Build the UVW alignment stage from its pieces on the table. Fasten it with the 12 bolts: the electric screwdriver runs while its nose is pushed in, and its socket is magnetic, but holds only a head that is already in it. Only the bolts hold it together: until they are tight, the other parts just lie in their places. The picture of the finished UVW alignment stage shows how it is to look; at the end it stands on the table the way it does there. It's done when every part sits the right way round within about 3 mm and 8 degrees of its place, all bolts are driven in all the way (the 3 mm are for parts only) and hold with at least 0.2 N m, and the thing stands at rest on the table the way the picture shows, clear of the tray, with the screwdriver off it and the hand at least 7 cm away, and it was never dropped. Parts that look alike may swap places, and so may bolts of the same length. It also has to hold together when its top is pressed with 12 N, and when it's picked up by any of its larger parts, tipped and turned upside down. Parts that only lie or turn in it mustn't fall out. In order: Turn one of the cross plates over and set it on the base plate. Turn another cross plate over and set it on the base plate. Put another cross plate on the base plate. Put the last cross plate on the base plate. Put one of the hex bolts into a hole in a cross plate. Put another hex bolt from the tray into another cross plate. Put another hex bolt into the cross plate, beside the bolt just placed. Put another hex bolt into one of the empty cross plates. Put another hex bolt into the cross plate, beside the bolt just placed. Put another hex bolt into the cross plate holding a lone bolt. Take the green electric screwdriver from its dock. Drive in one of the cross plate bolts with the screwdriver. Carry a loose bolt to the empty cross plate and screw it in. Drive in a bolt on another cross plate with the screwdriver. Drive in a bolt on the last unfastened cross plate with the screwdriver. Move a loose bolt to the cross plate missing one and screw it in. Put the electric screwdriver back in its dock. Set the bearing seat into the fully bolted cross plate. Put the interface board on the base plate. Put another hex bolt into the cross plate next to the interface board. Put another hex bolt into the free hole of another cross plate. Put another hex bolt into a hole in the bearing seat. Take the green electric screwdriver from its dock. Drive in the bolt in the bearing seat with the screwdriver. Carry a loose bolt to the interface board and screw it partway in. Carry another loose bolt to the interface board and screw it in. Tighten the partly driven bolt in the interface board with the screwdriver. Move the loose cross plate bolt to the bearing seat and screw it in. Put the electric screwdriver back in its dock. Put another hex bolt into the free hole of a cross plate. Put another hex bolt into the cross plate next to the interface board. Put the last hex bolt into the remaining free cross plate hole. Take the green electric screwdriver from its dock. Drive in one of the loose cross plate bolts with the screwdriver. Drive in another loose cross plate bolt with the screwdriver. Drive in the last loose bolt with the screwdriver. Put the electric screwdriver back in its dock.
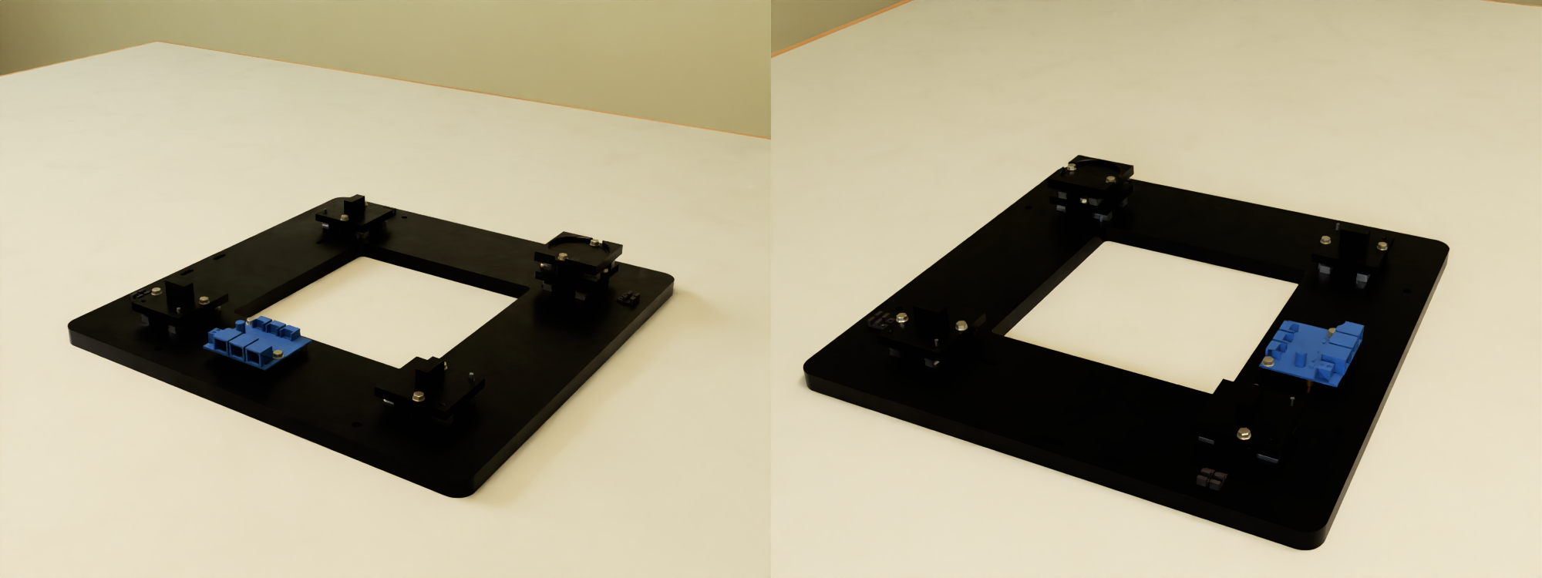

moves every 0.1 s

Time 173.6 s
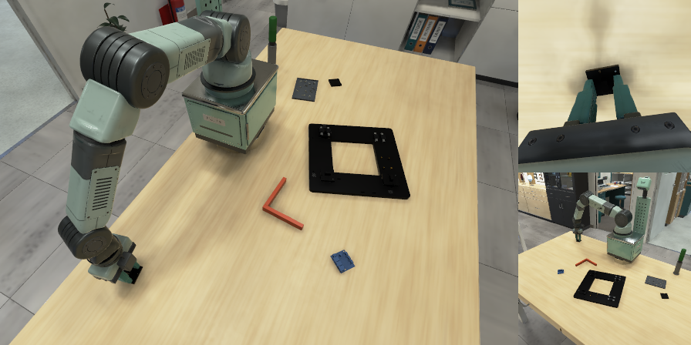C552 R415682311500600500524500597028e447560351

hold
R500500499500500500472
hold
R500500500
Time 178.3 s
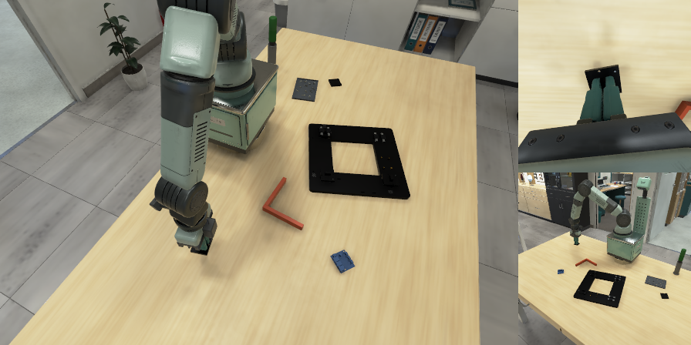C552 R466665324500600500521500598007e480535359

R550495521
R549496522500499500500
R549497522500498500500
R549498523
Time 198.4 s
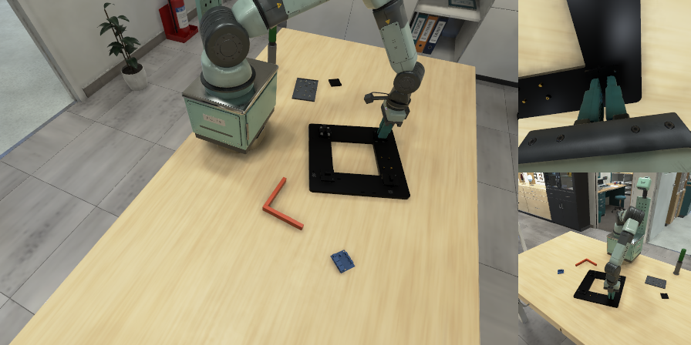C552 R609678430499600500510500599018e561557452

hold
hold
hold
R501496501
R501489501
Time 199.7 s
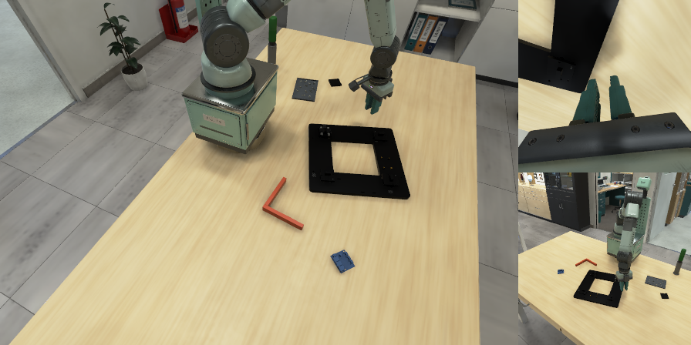C552 R600664451516598508451500587019e550536449

R482495527505473494500
R482496526505474494500
R481496526506474495500
R481496526506474496500
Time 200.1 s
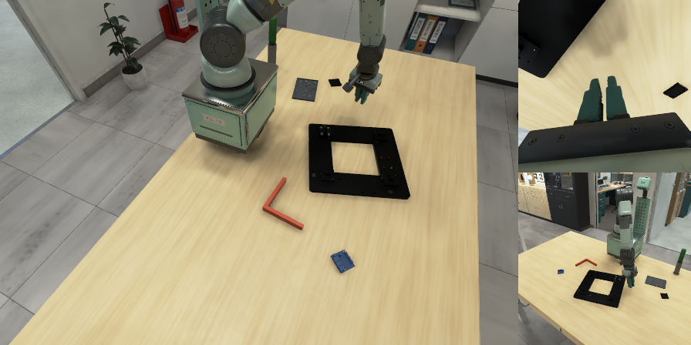C552 R592662462517596522421500562012e549533436

R480497524507474496500
R479499522507473496500
R479499521508473497500
R478500521508474498500
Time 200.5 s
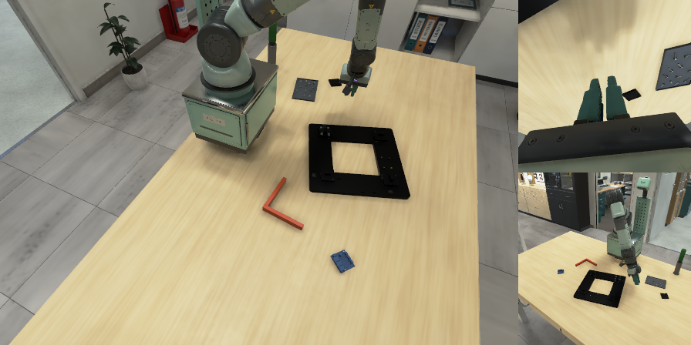C552 R583662472511592538403500526012e550535423

R477501520508474499500
R477502520508474500500e508516484
R478503519508474501500
R478503518508474501500
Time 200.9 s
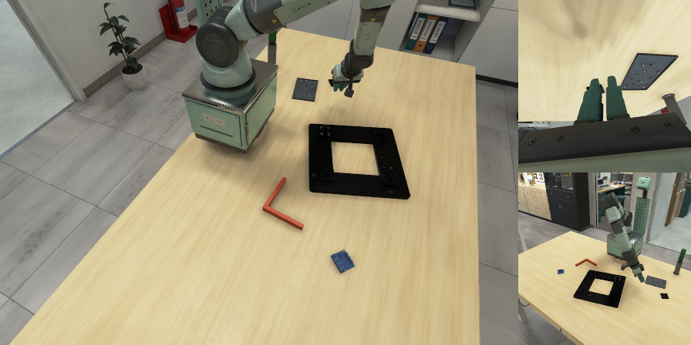C552 R574663481494587549401500488012e553542416

R477503517508473502500
R477503517508473503500
R476503516507473503500
R476504514506474504500
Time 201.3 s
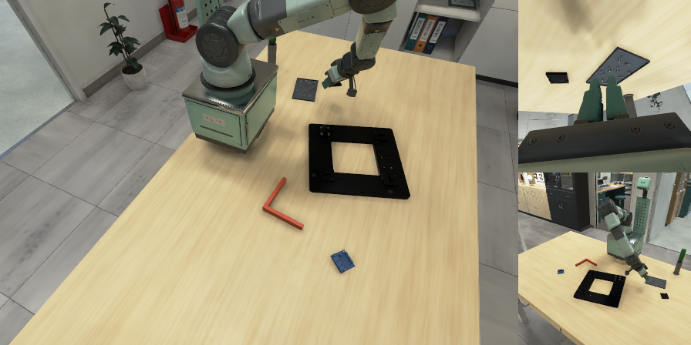C552 R564664488471581551413500450012e557550414

R476505513506474505500
R475506513506473505500
R475508512506473506500e512523520
R476509510505474506500
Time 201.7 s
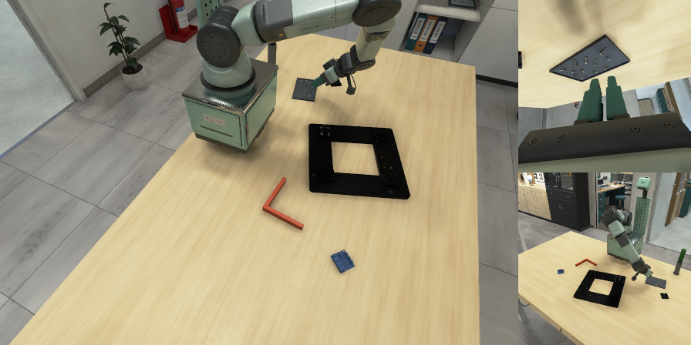C552 R553667493446573541439500421012e563560420

R476512510504475506500
R479515508503478506500
R484516506502483505500
R491514503501490502500
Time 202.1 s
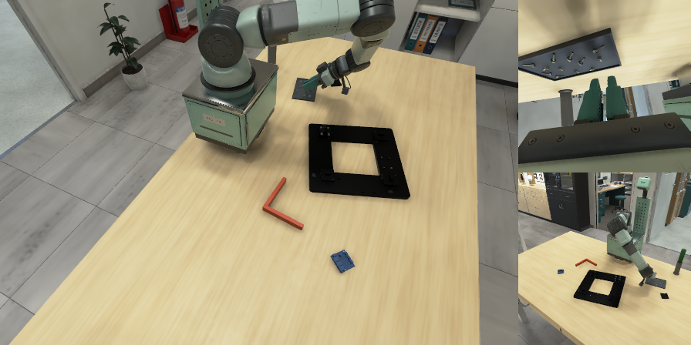C552 R546673496431567526465500406012e567571430

R496510501500496501500
hold
hold
hold
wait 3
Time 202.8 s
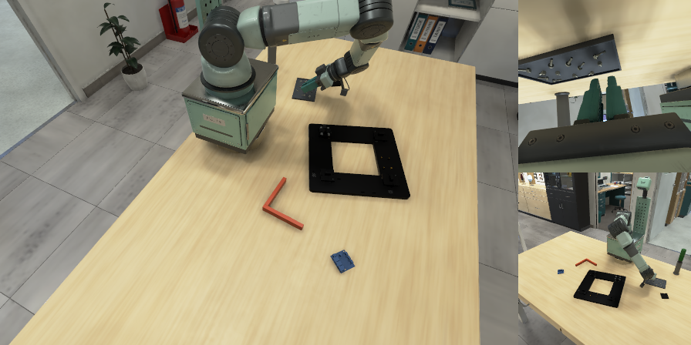C552 R545675496430567525466500406012e567574432

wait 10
R500501500
R500506500500498500500
R501512501500497499500
R500514501
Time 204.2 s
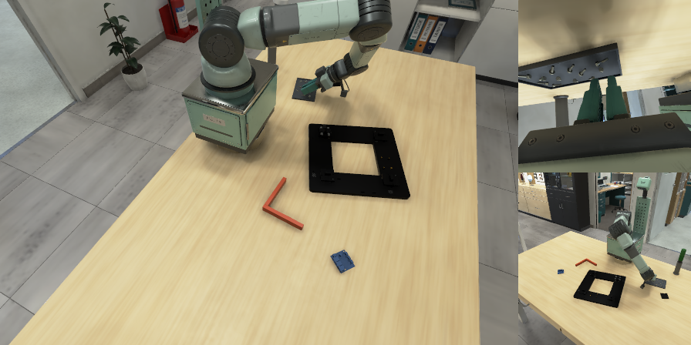C552 R545678497430567523469500405012e567576433

R500512501500499500500
R500508501
R501505500
R501503500
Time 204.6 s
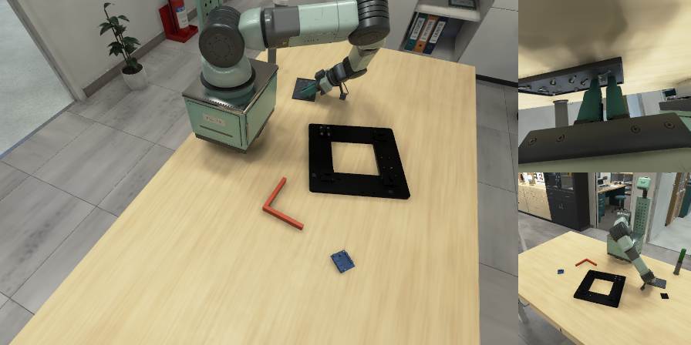C552 R545681497429567523469500405012e568579434

hold
hold
R500502500500500499495
hold
hold
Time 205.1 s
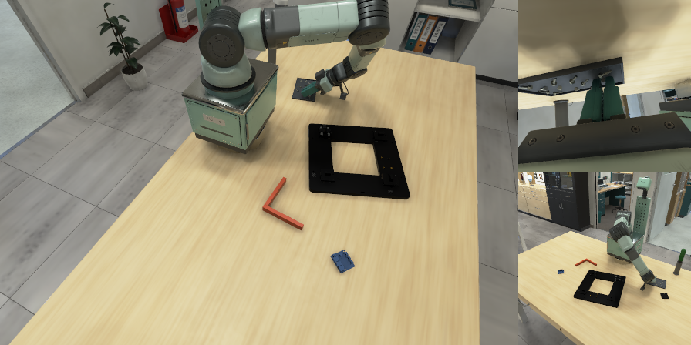C552 R545681497429567523469500405006e568579434

R499502500500500500500
hold
R499502500500500500497
hold
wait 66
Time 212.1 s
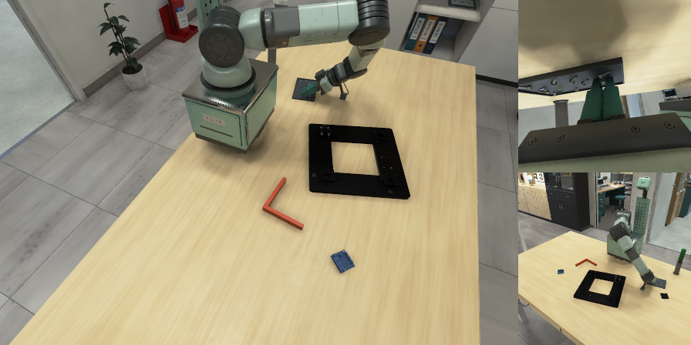C552 R545681497429567523469500405006e568579434

R500496500
R500489501
R506478499499506496500
R515470495497514492500
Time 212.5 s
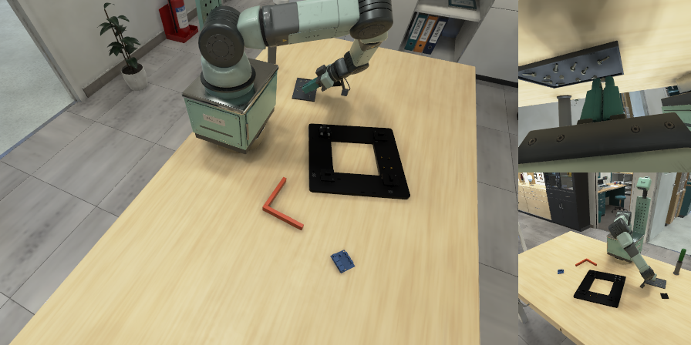C552 R547674496434570526464500407006e567574433

R523471492495520489500
R528477491494524488500
R530484489492525488500
R530490488491525489500
